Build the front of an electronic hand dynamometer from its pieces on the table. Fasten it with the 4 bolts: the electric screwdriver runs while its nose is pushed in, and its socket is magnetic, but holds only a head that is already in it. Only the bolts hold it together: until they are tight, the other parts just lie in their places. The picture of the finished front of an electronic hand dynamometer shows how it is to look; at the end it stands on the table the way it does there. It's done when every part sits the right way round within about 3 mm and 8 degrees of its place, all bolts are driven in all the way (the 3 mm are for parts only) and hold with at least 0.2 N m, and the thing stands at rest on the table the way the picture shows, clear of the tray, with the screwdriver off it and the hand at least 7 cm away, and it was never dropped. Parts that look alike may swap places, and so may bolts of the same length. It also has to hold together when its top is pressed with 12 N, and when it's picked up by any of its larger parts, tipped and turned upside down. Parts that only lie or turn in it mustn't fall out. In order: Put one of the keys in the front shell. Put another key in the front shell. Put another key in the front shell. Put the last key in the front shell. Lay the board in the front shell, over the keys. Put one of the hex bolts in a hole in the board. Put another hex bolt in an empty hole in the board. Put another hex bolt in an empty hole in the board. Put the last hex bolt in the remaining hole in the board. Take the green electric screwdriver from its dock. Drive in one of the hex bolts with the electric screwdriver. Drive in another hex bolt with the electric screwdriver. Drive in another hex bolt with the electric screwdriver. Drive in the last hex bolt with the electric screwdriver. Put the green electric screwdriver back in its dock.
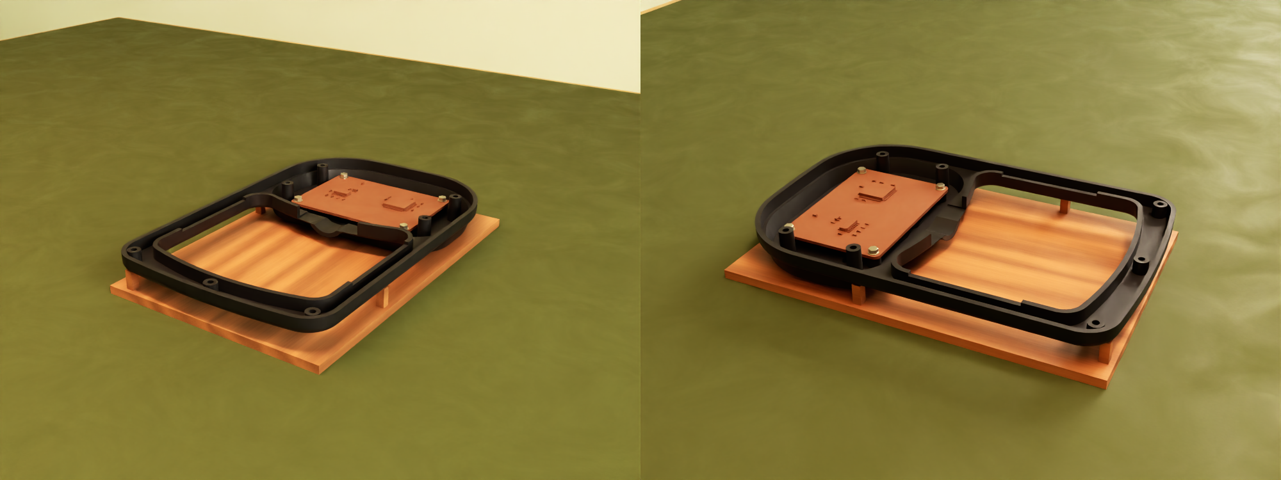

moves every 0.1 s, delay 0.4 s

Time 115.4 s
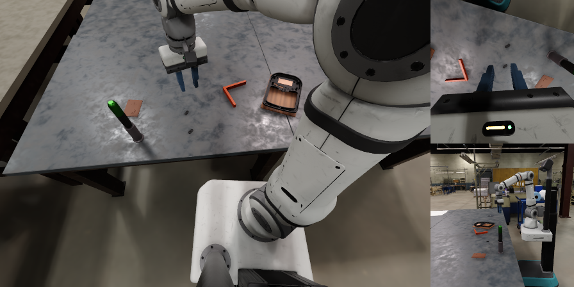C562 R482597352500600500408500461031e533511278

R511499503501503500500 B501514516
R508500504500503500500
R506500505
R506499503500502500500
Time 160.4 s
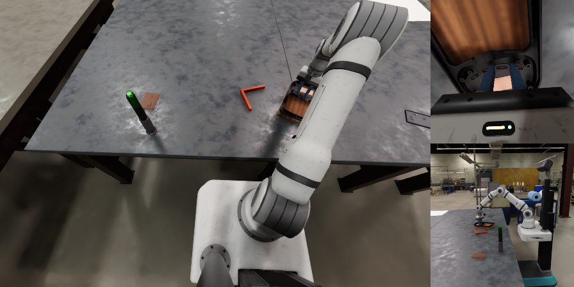C562 R610661407500600500420500560028e576550337

R500500500500500500496
hold
hold
R500500499500500500496
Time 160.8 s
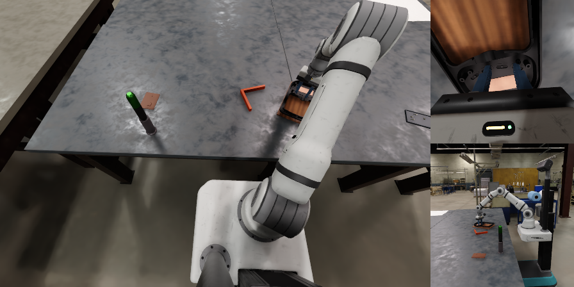C562 R610661407500600500420500560032e576550337

hold
hold
hold
hold
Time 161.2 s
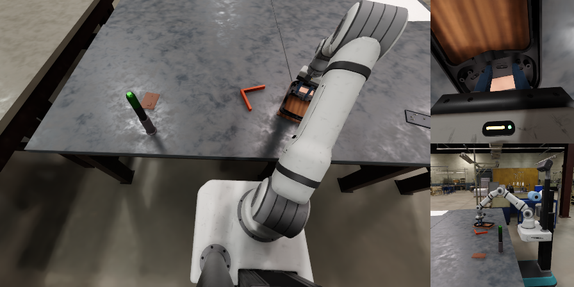C562 R610661407500600500420500560037e576550337

hold
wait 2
R500499500500500500503
hold
hold
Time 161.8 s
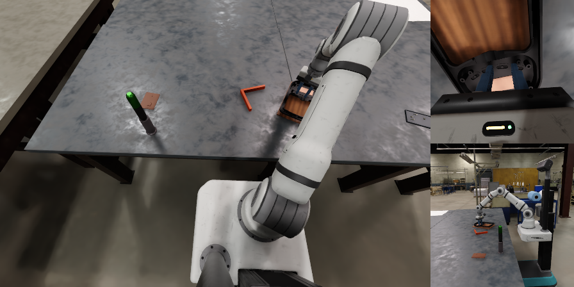C562 R610661406500600500420500560033e576550337

R500500500500500500496
hold
hold
hold
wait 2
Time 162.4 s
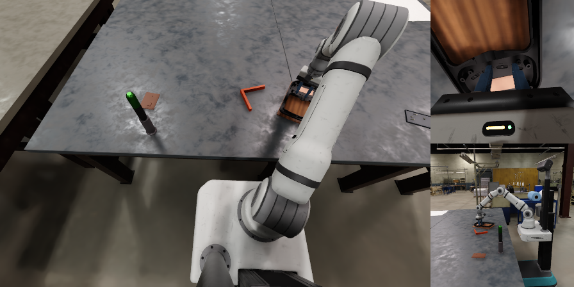C562 R610661406500600500420500560032e576550337

hold
R500500500500500500503
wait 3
R500499500500500500496
hold
hold
R500500500500500500506
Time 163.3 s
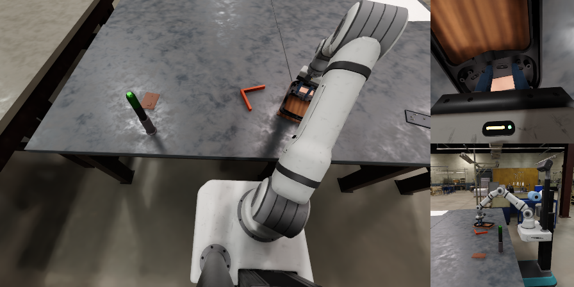C562 R610661407500600500420500560035e576550337

R500500500500500500515
hold
R500500500500500500497
R500500500500500500496
R500500500500500500496
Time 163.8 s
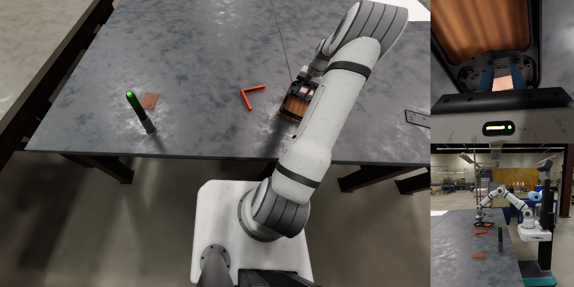C562 R610661407500600500420500560034e576550337

R500500499500500500496
R500500499500500500496
hold
R500500500500500500496
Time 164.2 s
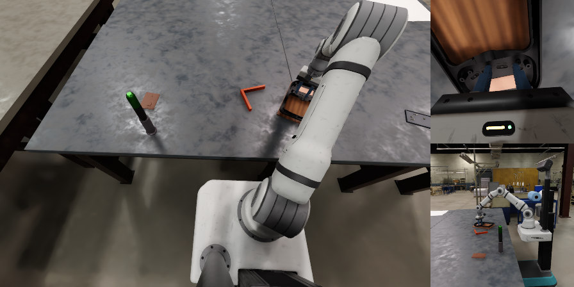C562 R610661407500600500420500560042e576550337

hold
hold
R500499500500500500506
R500499500500500500514
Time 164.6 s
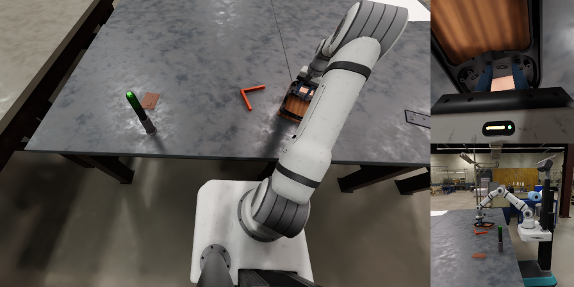C562 R610661407500600500420500560036e576550337

hold
hold
hold
R500500500500500500496
R500500500500500500496
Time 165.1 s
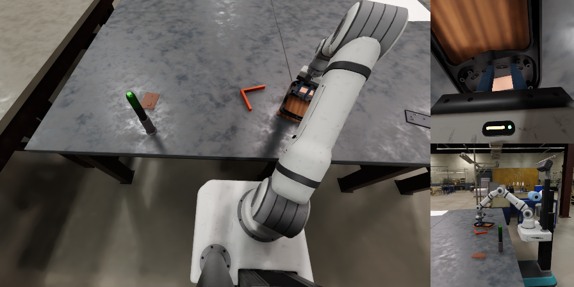C562 R610661407500600500420500560032e576550337

hold
R500500500500500500496
hold
R500500500500500500496
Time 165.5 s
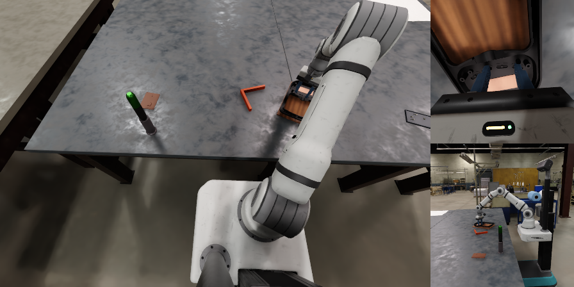C562 R610661407500600500420500560041e576550337

R500500499500500500496
R500500499500500500496
hold
hold
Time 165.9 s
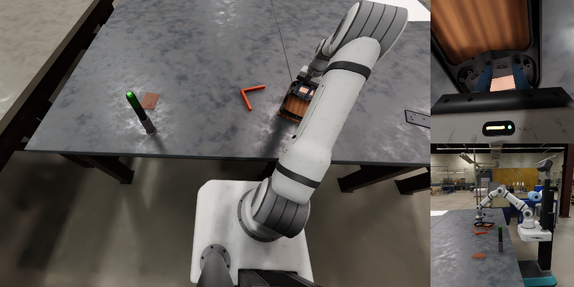C562 R610661407500600500420500560035e576550337

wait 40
R500499500
R500495500
R499490501
R496480500
R492471500
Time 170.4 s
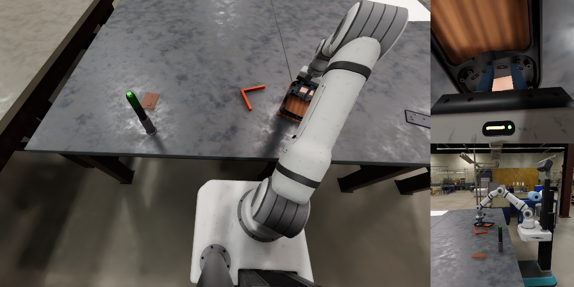C562 R610661406500600500420500560031e576550337

R479469499500501500500
R463473497500503500540
R452481497500504500540
R448486498500505500540
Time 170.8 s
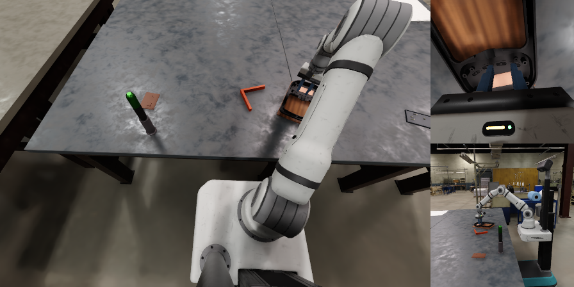C562 R609654407500600500420500560031e574546335

R446492498500507501540
R446495498500508501540
R446497497500509501540
R446499497500510500540
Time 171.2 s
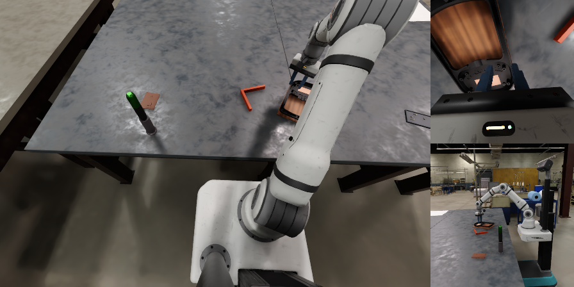C562 R591645406501600500423500564043e563537331

R446501496500511500539
R446501497500511501500
R447501498500511501500
R447501498500511501500
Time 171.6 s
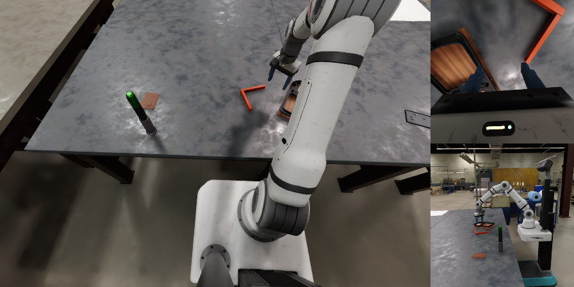C562 R568643405501600500433500574079e553533328

R446500497500511501500
R446500497500511501500
R446500497500511500500
R446500498500511500500
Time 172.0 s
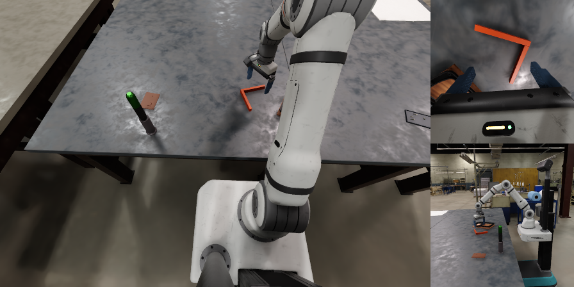C562 R546644404501600500446500584109e542531327

R445499498500511501500
R445500498500511501500
R446501498500510501500
R446502498500510501500
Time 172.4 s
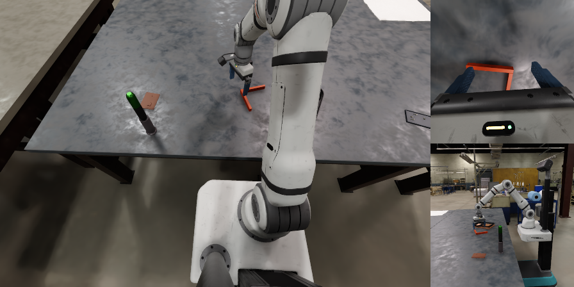C562 R523644403501600500460500592109e532531327

R446500498500511501500
R446499497500511501500
R447500497500511500500
R446500497500511500500
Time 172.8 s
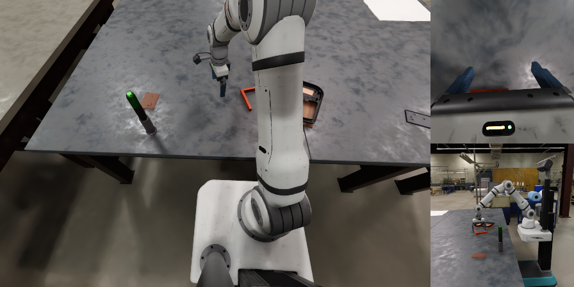C562 R500644403500600500475500597109e522534328

R446500497500511501500
R446500497500511501500
R447500497500510501500
R447501497500510500500
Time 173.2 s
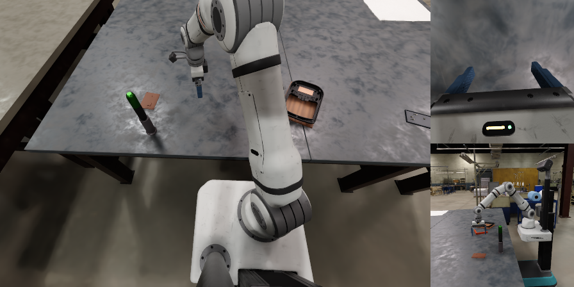C562 R477644402501600500491500600109e511538329

R447502498500509500500
R447504498500508501500
R447508498500506501500
R448511497500505501500
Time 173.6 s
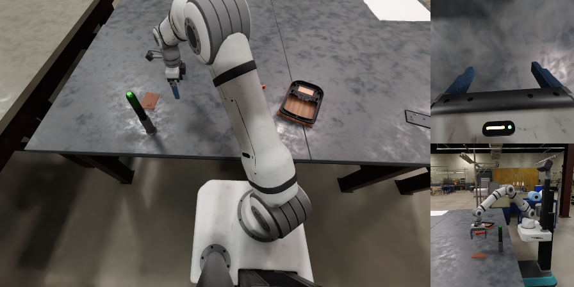C562 R452645400501600500508500600109e499544330

R454518498
R463523498501502500500
R476526499
R486525500
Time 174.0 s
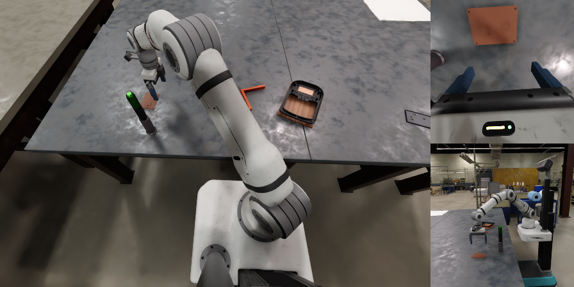C562 R433648400500600500516500599109e487556332

R494519501500500501500
R498512500
R500506499
R500502500
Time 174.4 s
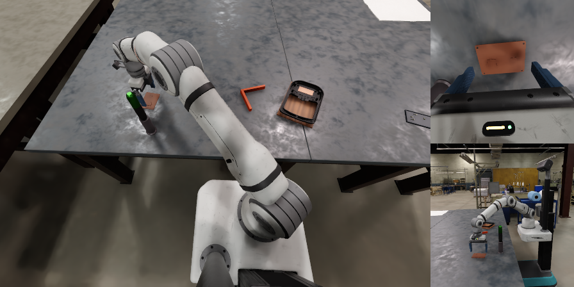C562 R421658399501600500518500598109e480568333

R500500500
hold
hold
hold
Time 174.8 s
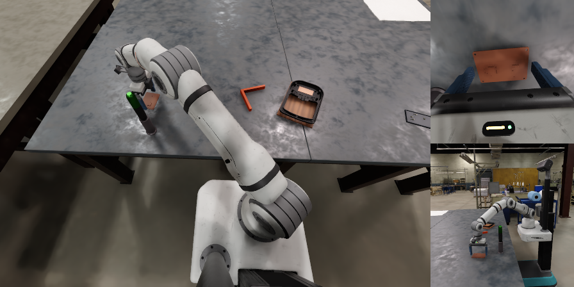C562 R421661399500600500518500598109e479569334

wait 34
R500500500
R500501500
R500503499
R500505499
R500504500
R500503500
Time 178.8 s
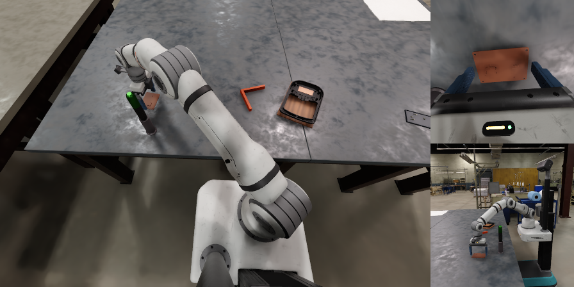C562 R421661399500600500518500598109e479569334

R500502500
hold
hold
R500500500500500500494
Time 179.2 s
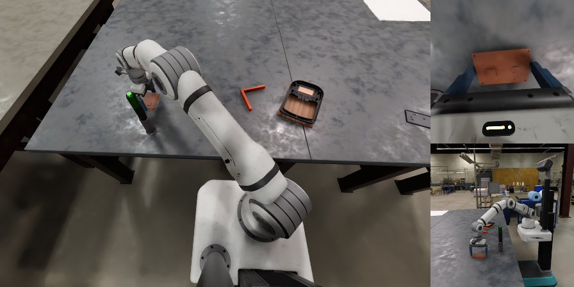C562 R421663399500600500518500598109e479570334

hold
hold
R500499500500500500494
hold
hold
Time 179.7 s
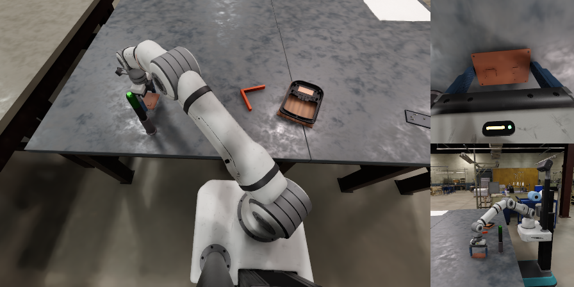C562 R421664399500600500518500598108e478571334

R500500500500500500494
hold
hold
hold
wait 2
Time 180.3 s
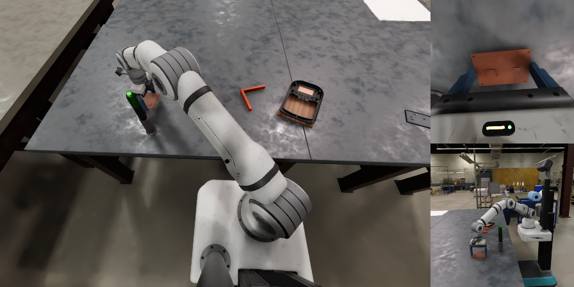C562 R421664399500600500518500598101e478571334

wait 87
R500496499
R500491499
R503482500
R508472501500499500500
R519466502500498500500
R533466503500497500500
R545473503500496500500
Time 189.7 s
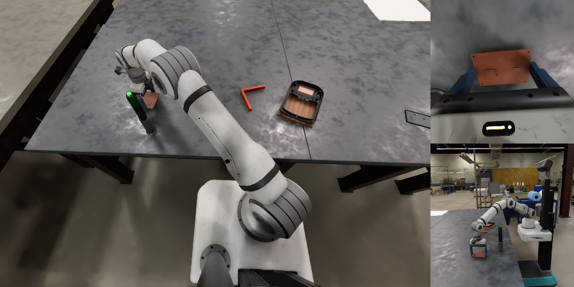C562 R421660399500600500518500598101e479568334

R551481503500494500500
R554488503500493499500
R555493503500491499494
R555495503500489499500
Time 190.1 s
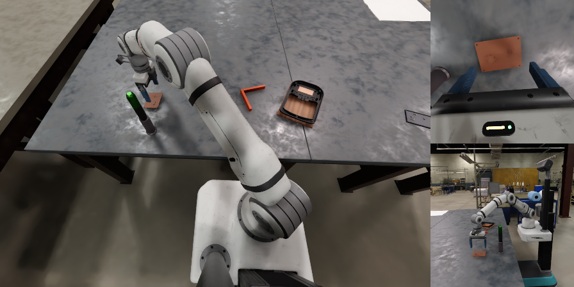C562 R433647400499600500514500599100e488555331

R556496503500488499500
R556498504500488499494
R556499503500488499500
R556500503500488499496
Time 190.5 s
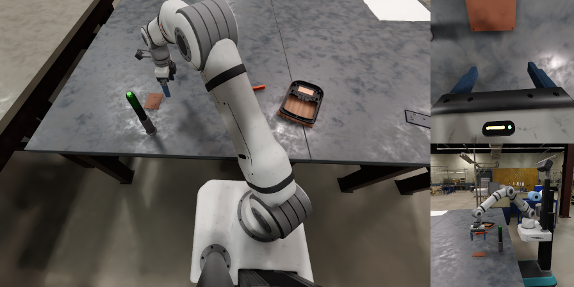C562 R456643401500600501501499600090e500544329

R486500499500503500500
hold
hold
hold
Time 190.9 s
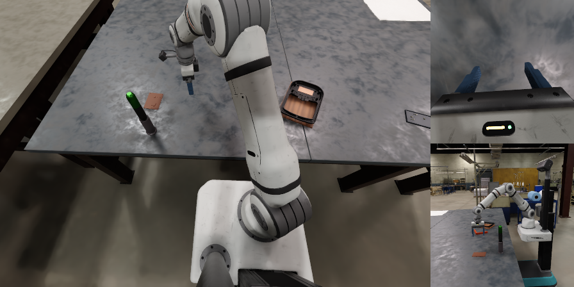C562 R480643403500600501483499599080e512537328

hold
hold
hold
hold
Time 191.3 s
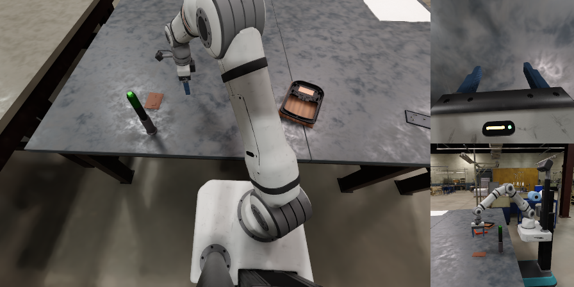C562 R470643402500600501490499599080e507539329

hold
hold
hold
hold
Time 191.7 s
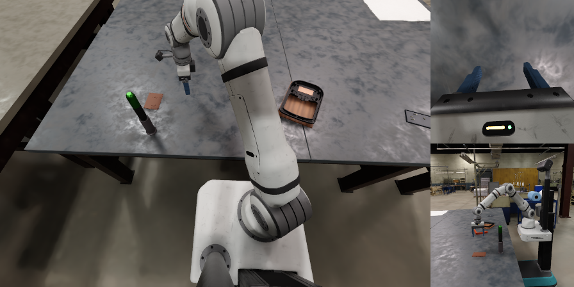C562 R470643402500600501490499599080e508539329

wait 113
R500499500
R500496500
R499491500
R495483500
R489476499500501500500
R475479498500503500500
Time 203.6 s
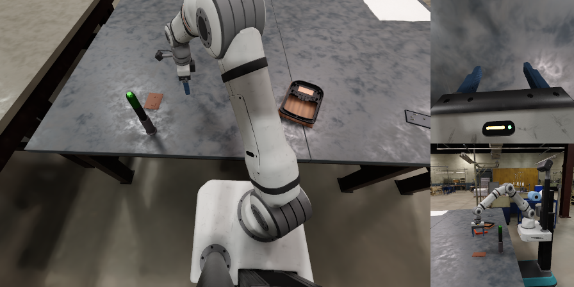C562 R470643402500600501490499599080e508539329

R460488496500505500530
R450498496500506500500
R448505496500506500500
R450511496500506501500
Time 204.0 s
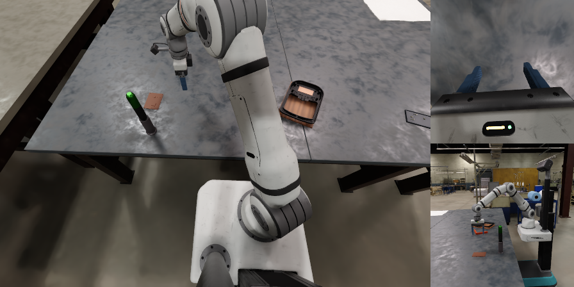C562 R465634402500600501492499600080e506538327

R451516497499507501500
R456524497499507501500
R461532497500506500500
R471536497500505500500
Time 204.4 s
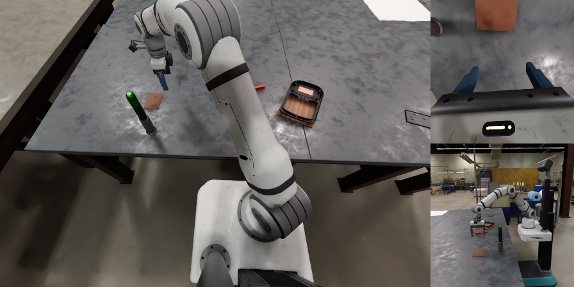C562 R444636400500600501501499600098e495546328

R480537498500504501500
R490533500
R496527500
R498519500
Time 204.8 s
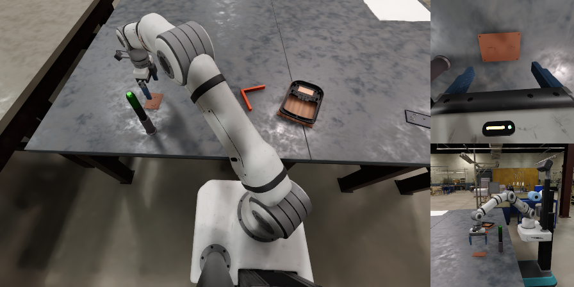C562 R428648399501600500510500600110e484559332

R500512499
R500505500
hold
R500500500
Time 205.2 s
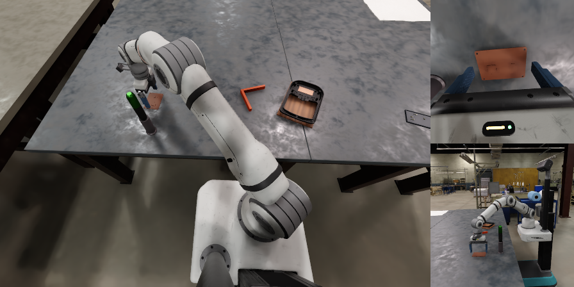C562 R425660399500600500512500599110e481566334

hold
hold
hold
hold
hold
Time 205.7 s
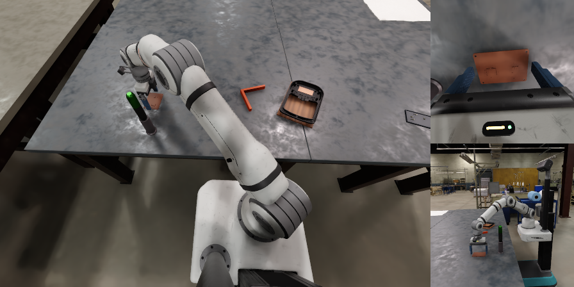C562 R425661399500600500512500599110e481566334

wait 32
R501501500
R502501499
R502503499
R500504500
R500505500
R499503500
R500501499
R500501500
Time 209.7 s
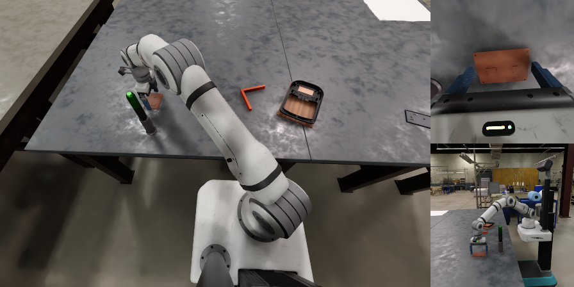C562 R425662399500600500512500599110e481566334

R500501500
hold
R500500500500500500494
hold
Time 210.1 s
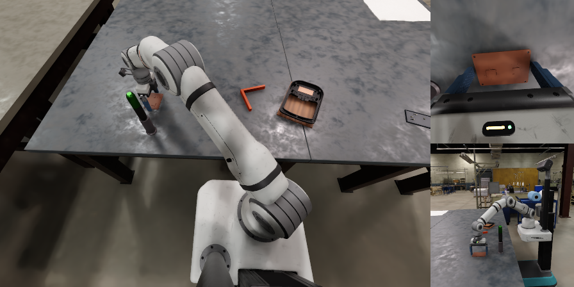C562 R425663399500600500512500599110e481567334

hold
R500499500500500500494
hold
hold
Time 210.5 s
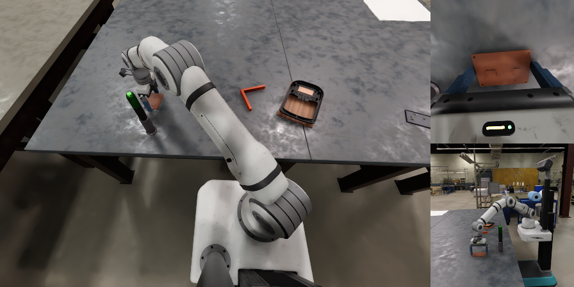C562 R425664399500600500512500599108e481567334

hold
R500500499500500500494
hold
hold
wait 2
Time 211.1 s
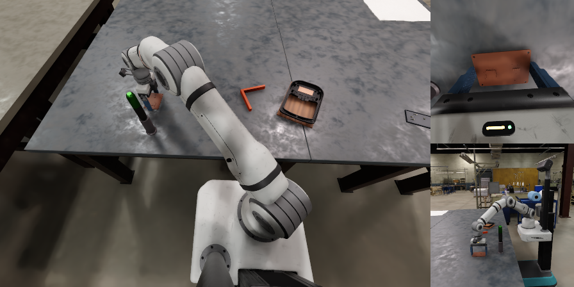C562 R425664399500600500512500599101e481567334

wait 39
R500498500
R500494500
R501488500
R505478501
R512469501500499500500
R525466502500498500500
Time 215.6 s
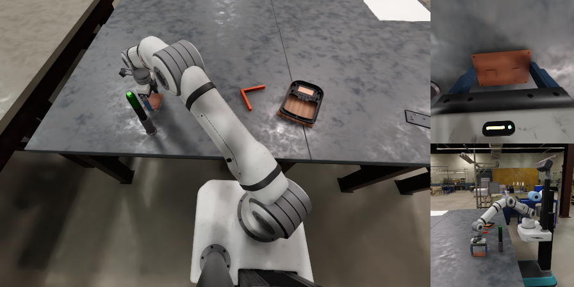C562 R425663399500600500512500599101e481566334

R537469502500497499500
R546476503500495499500
R550484503500494500500
R553490503500492500500
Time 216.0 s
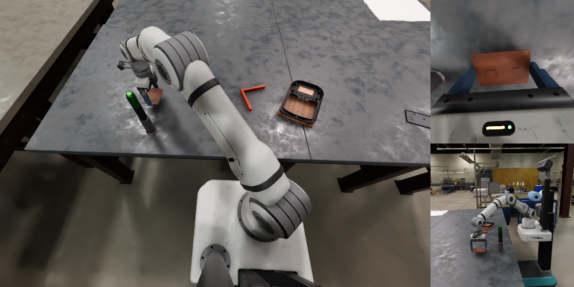C562 R431652399499600500510500599101e486558332

R554493503500491499500
R554496503500489499500
R554498504500488499500
R555499504500488499500
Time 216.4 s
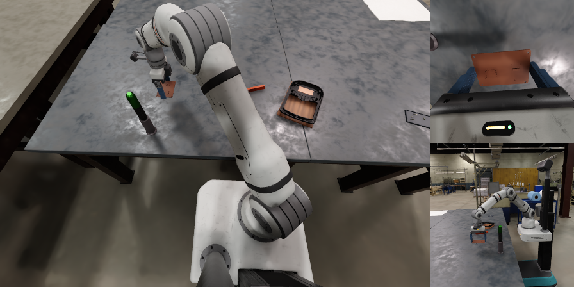C562 R451644400499600500501500600101e498546330

R556499503501489499500
R556499502501489499500
R555498502500488499500
R555499503500488499500
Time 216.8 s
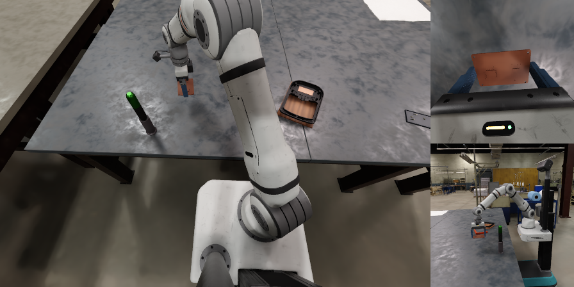C562 R474643402500600500485500599101e509538328

R555499503500488499500
R555499503500488499500
R555498504500489499500
R555498504500489499500
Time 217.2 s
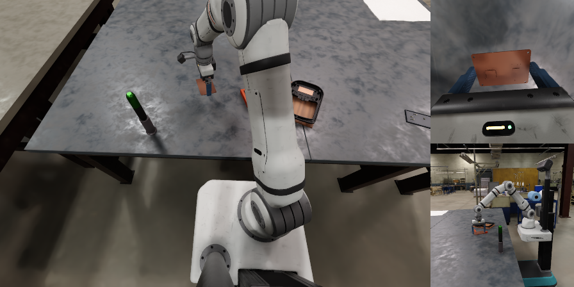C562 R497643403500600501468499595101e521533327

R555498504500488499500
R555499504500488499500
R555499504500488499500
R555499504501488499500
